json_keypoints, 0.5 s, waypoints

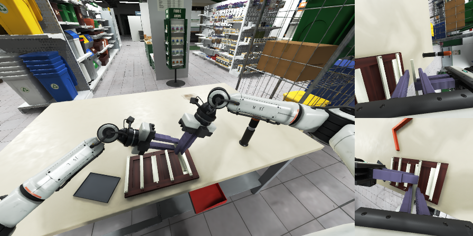R 441 -115 128, 0 48 -88, 1 -88 -48, 12. L 482 -105 124, -1 -87 -50, 0 -50 87, 31. Base. Head -16 38. Camera 153 -24 534, 76 -22 -61, -28 -96 0
{"right": {"points": [440.5, -172.5, 233.0, 440.7, -100.8, 135.4, 441.0, -128.5, 120.2]}, "left": {"points": [482.8, -0.5, 183.1, 481.9, -117.4, 145.7, 482.1, -92.2, 101.6]}, "base": [0.0, 0.0, 0.000], "head": [-0.279, 0.662]}

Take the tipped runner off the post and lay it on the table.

{"right": {"points": [440.4, -172.3, 232.8, 440.7, -105.6, 132.6, 440.9, -123.4, 122.8]}, "left": {"points": [479.9, 21.0, 195.2, 478.8, -96.1, 158.6, 478.9, -71.4, 114.6]}, "base": [0.0, -0.1, 0.000]}
